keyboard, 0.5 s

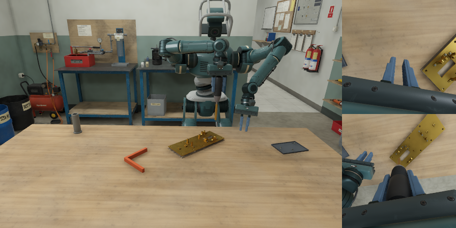R 234 295 1089, 0 100 -1, -100 0 -5, 37. L 374 494 1053, -14 93 -34, -94 -2 33, 16. Base. Camera 1347, 0 37 93, 100 0 0

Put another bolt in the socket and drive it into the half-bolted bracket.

R> d41 f2 w9 x10 L> d102 f3 w3 i18 q30 l1 x9
